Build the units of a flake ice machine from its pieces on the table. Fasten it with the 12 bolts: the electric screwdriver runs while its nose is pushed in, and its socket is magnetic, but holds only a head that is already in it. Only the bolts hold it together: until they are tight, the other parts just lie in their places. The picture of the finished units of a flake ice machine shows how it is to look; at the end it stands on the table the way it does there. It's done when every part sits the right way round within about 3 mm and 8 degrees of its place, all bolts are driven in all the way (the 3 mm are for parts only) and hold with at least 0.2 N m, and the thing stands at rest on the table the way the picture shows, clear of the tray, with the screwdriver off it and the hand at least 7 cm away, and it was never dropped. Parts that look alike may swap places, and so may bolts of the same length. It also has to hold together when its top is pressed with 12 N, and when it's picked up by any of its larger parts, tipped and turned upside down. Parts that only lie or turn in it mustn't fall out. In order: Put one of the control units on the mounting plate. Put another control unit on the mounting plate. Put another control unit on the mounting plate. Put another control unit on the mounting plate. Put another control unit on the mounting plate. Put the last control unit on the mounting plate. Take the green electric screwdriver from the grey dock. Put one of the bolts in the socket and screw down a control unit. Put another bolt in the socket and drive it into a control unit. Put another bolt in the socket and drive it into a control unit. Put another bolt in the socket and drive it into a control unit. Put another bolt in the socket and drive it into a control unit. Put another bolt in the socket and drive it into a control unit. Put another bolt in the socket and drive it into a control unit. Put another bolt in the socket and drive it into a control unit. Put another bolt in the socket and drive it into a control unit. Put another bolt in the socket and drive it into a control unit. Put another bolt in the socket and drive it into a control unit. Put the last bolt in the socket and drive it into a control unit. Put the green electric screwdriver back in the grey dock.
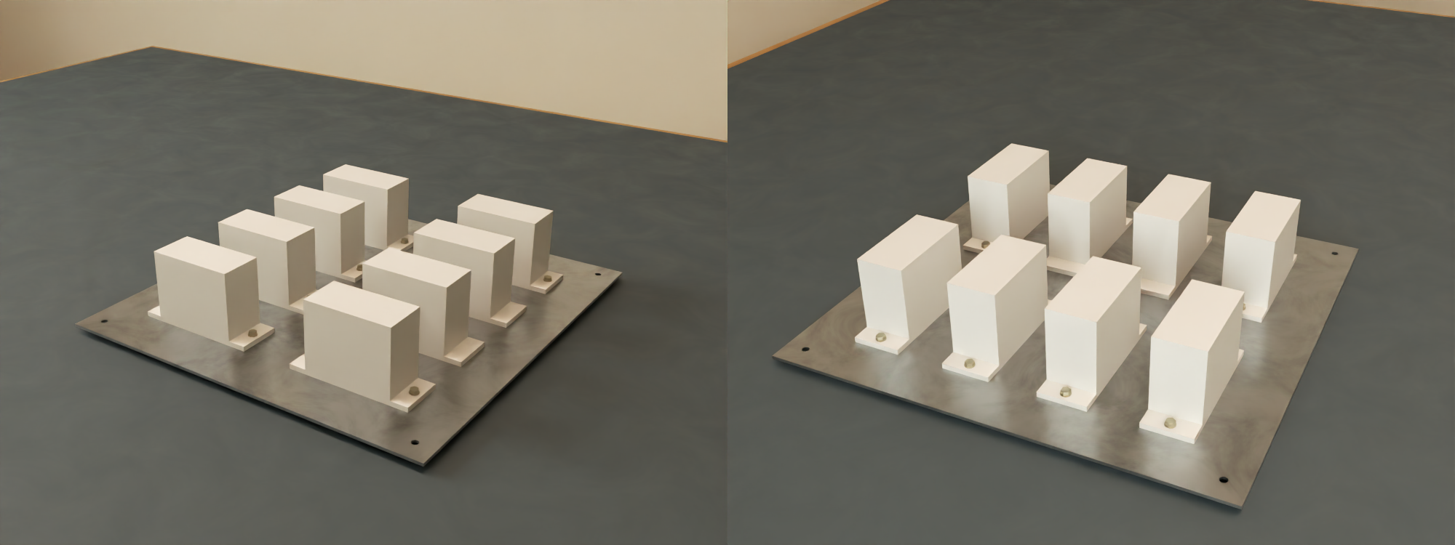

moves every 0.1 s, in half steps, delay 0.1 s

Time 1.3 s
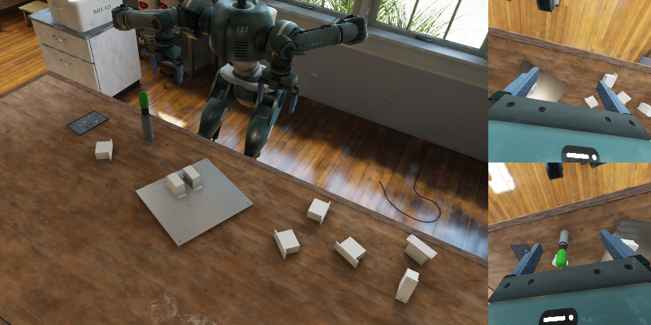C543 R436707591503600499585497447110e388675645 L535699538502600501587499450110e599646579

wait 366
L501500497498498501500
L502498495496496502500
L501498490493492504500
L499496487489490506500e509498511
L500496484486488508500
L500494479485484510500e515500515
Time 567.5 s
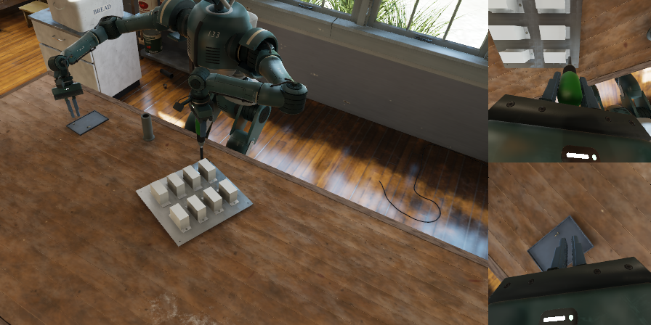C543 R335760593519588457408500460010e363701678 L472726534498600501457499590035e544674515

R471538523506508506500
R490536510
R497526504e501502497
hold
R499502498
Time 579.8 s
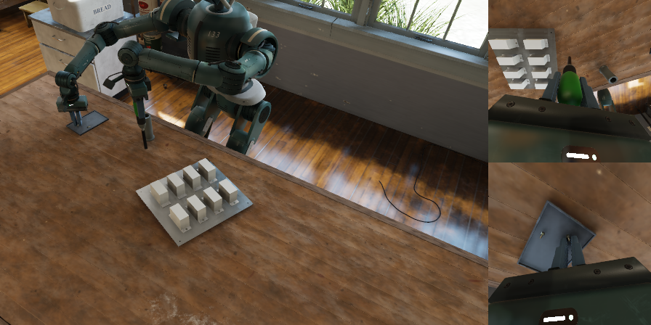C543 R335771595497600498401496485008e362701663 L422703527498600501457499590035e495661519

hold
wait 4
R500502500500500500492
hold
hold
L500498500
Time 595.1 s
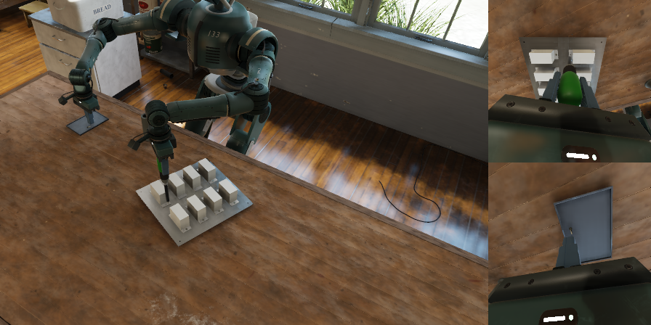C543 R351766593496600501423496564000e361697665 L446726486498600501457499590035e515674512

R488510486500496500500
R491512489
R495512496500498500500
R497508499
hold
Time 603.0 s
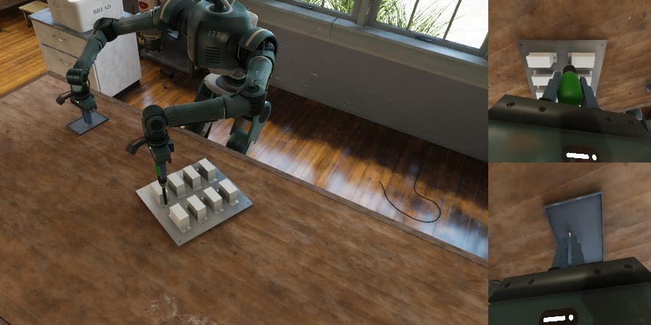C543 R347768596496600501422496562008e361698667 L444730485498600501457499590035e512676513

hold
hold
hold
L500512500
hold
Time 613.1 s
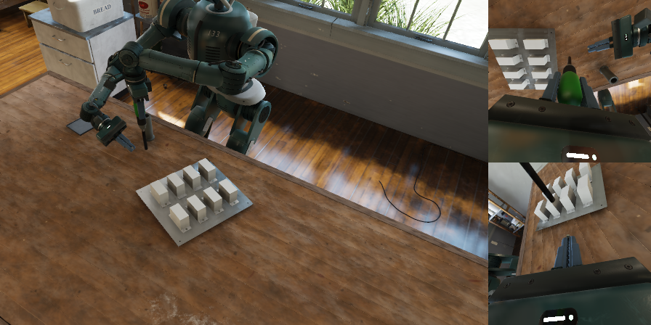C543 R408754536578537450439528426002e379723637 L423703527498600501457499590035e496661519

R555486451452490492500
R541492463463494495500
R528494476475496496500
R516496484485498497500
R508498493493500499500
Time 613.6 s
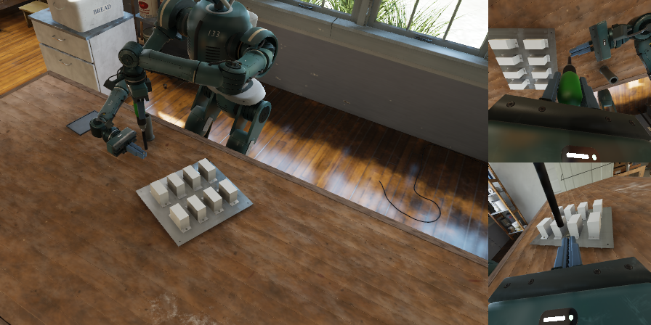C543 R420751525583514446446504416002e391728626 L423703527498600501457499590035e496661519

hold
hold
hold
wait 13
L499500498
L496504497
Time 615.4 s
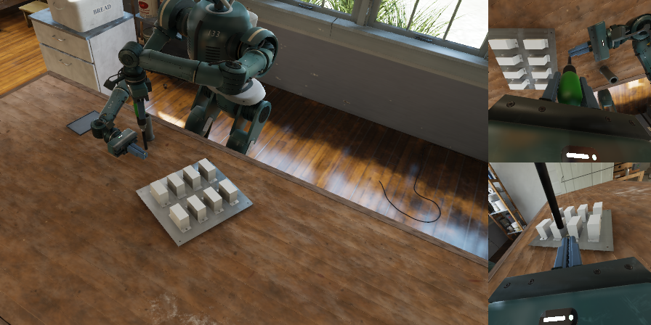C543 R421751524583513446445502416002e392729625 L423703527498600501457499590035e496661519

L495510496
L493514495
L494512494
L496508497
L499506498
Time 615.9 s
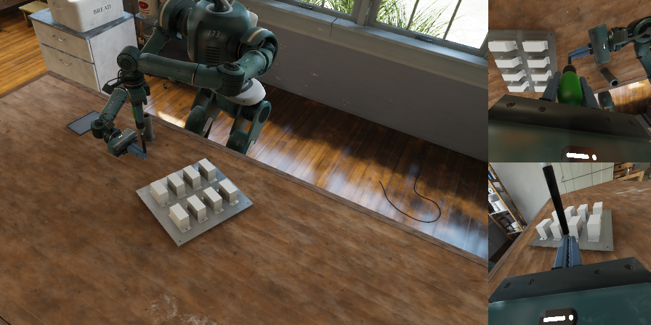C543 R421751524583513446445502416002e392729625 L421707526498600501457499590035e495663519

L500508500
L500508500
R500498500 L500510500
L500512500
L500514500
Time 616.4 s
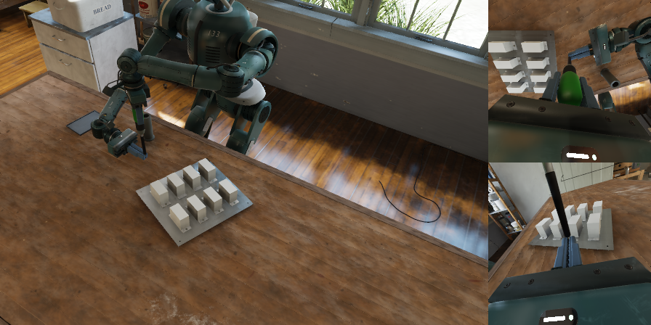C543 R421752525583514446445502416002e392729625 L421708526498600501457499590035e495664519

L500512500
L500510500
hold
hold
L501502502
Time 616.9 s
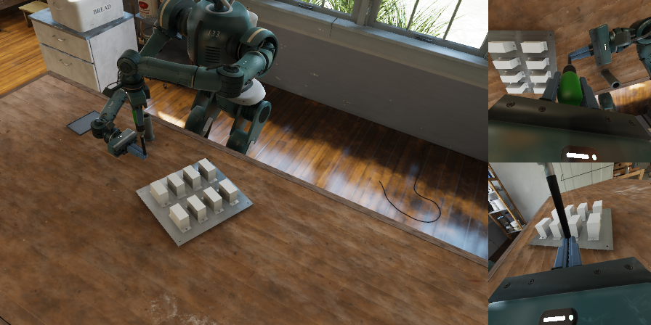C543 R421751524583515446445502416001e392728625 L421709526498600501457499590035e495664519

L501498502
L501496502
hold
L500500500
hold
hold
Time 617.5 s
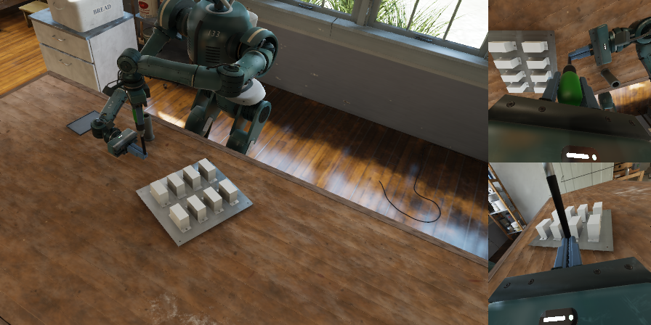C543 R421751524583513446445502416002e392729625 L421708526498600500457499590035e495664519

hold
hold
hold
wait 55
R500500500500500500514
R500500500500500500507
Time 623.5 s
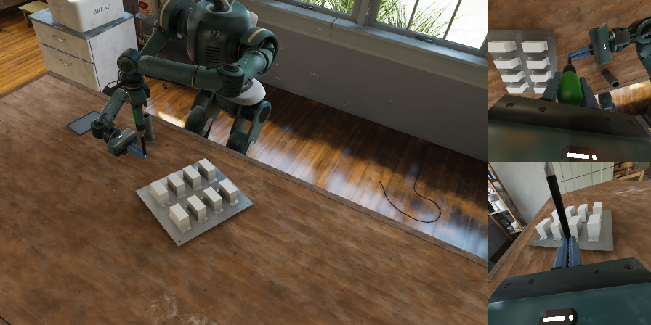C543 R421751524583513446445502416003e392729625 L421708526498600500457499590035e495664519

hold
R493498504 L500492500
R485498510 L501484497
R472492524502500504500 L511486478
R467486539508500507500 L522494453
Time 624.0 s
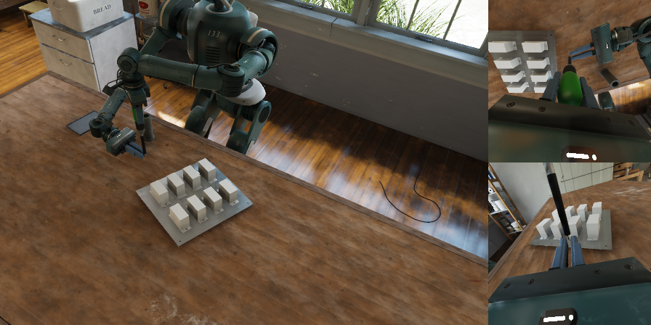C543 R419751526583514446445502416007e392728626 L422707525498600501457498590035e495663519

R462474555518502515500 L533506432
R463466570527502524500 L540516423
R463458582533504530500 L538526429
R465456586534504532500 L531534440
R463452587534506532500 L521544459
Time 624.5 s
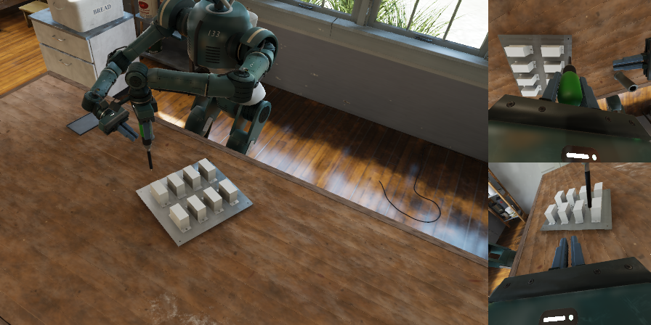C543 R409742543576540449442508419007e377723642 L430711508498600501457498590035e503666516

R461452586534506532500 L510552476
R459454587534506534500 L504552491
R459452587533508534500 L501544497
R459452587533510534500 L500532500
R459452587532510533500 L500520500
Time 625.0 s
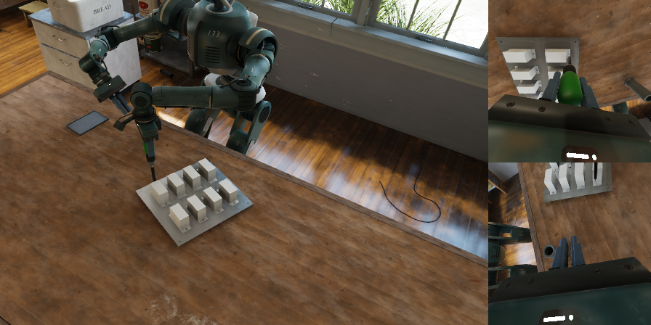C543 R398730566556574461433512427007e364704658 L432724503498600501457499590035e506672514

R457450588530510534500 L500508500
R458448589531510535500
R455448589529512536500
R457448588529512536500
R460450581526512534500
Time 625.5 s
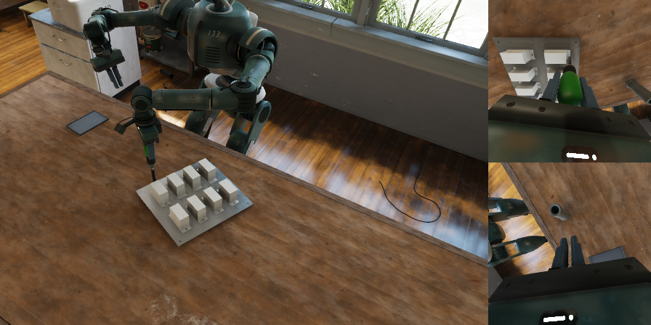C543 R387716589526594479422507438007e360689668 L432726503498600501457499590035e506673514

R463454573524510530500
R468460561519508526500e501460518
R476468548516506521500e500458516 Le500500500
R484478534510506515500
R491488521508504510500e502482508
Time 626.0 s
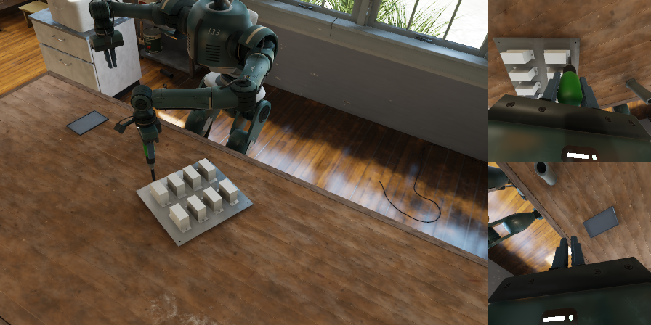C543 R380706606501600495416498445007e359678674 L432726503498600501457499590035e506672514

R494490510 Le500496500
Re501494502 L501498502
hold
hold
hold
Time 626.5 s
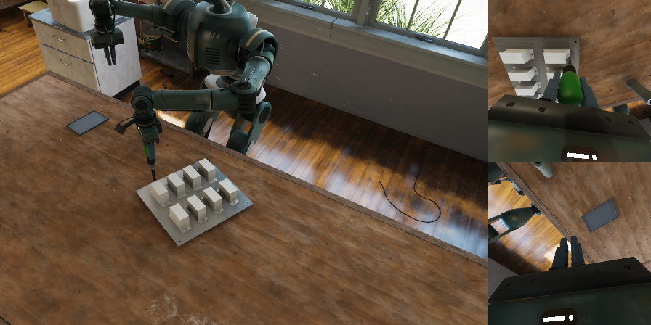C543 R379705608498600497416497446007e360675676 L432726503498600501457499590035e506674514

hold
hold
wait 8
L499498498
L498498496
L497500495
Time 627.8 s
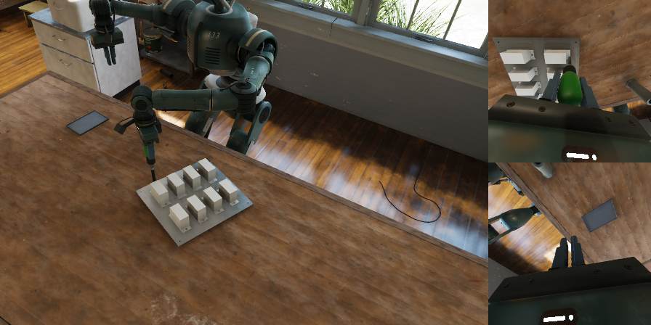C543 R379704607498600497416497446007e360675676 L432726503498600501457499590035e505674514

L496502493
L496502493
L498502496
L499504498
L500506500
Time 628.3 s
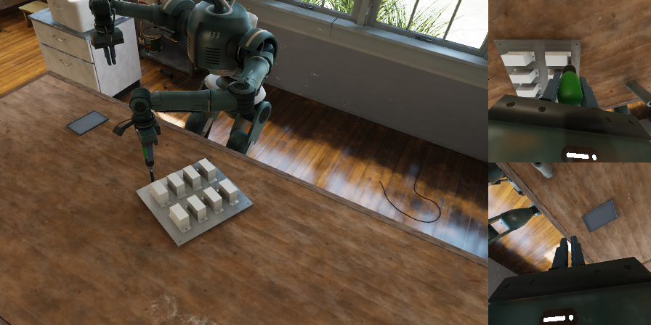C543 R379704607498600497416497446007e360675676 L431727502498600501457499590035e504675514

L500506500
L500504500
L500502500
hold
hold
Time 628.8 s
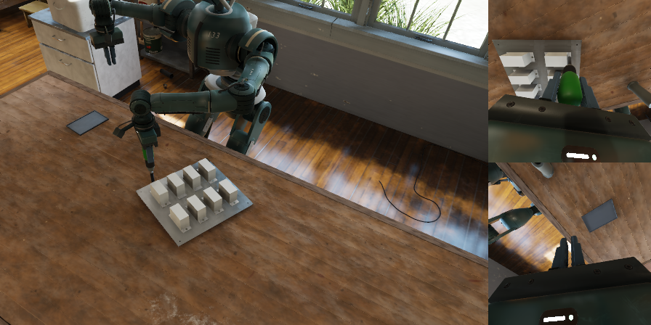C543 R379704607498600497416497446007e360675676 L431728501498600501457499590035e504675514

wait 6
L500500500
L500502500
L501504502
L501506502
L500508500
L500510500e500498500
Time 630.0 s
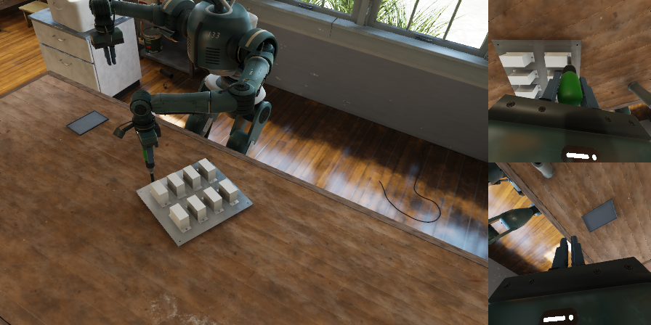C543 R379704608498600497416497446007e360675676 L431729502498600500457499590035e505676514

L500512500
L500512500
hold
hold
L500510500
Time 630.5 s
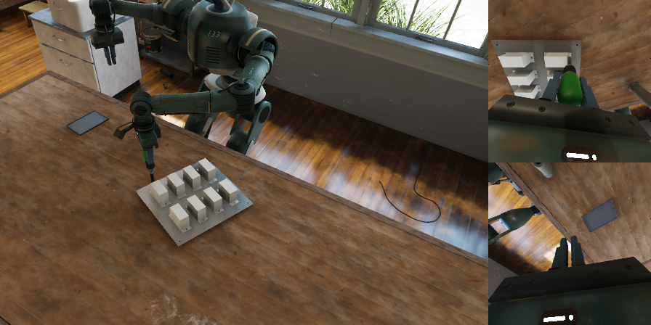C543 R379705608498600497416497446007e360675676 L431730502498600500457499590035e504675514

hold
L500510500
hold
hold
hold
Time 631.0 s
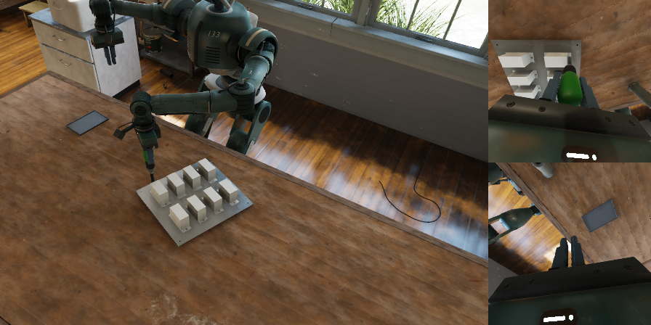C543 R379704608498600497416497446007e360675676 L431730502498600500457499590035e504675514

hold
L500510500
hold
hold
L500510500
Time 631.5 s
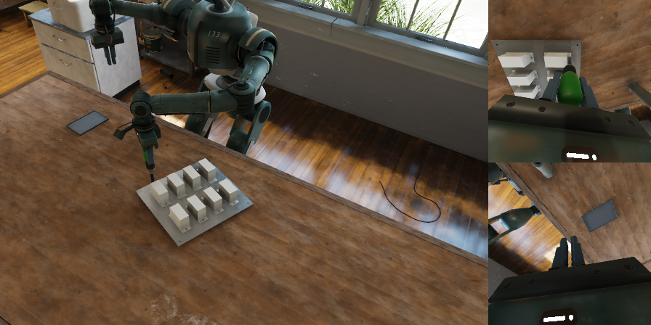C543 R379704608498600497416497446007e360675676 L431730502498600500457499590035e504675514

hold
L500512500
hold
hold
hold
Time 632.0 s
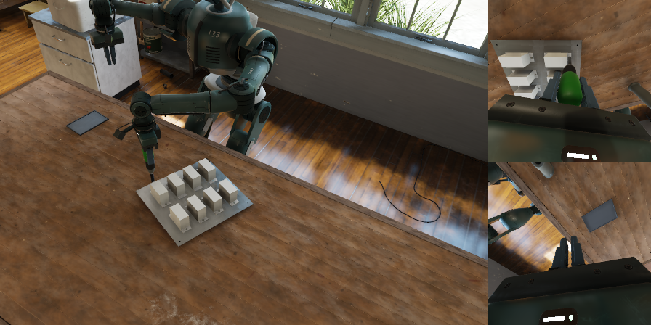C543 R379704608498600497416497446007e360675676 L431730502498600500457499590035e504675514

hold
hold
hold
hold
hold
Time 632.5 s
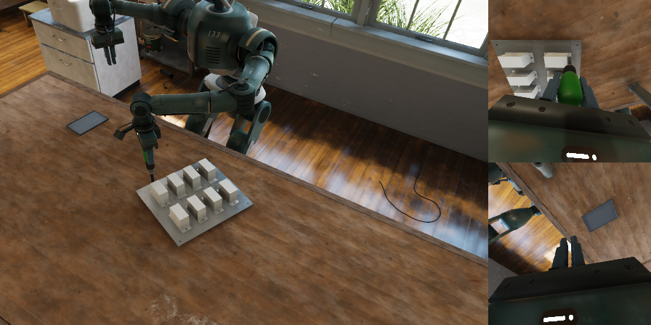C543 R379704608498600497416497446007e360675676 L431730502498600500457499590035e504675514

L500512500
hold
hold
hold
hold
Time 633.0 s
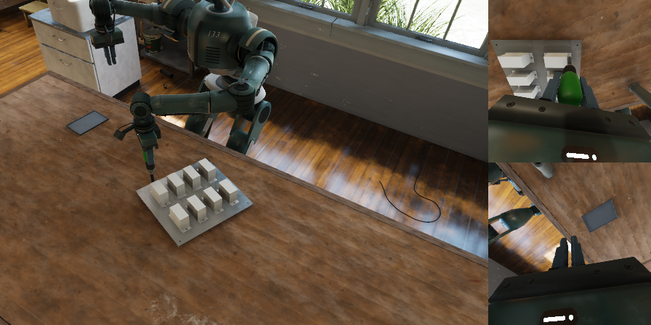C543 R379704608498600497416497446007e360675676 L431731502498600500457499590035e504676514

hold
hold
hold
hold
hold
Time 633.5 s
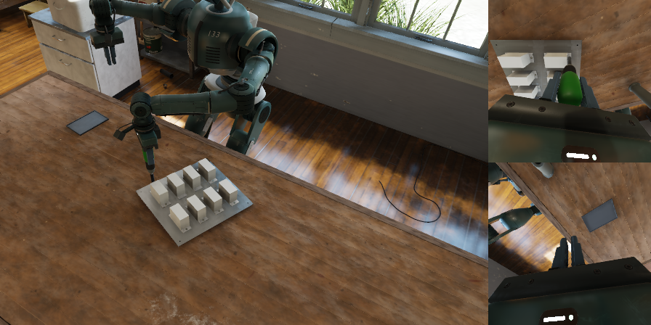C543 R379704608498600497416497446007e360675676 L431731502498600500457499590035e504676514

L500512500
hold
hold
hold
hold
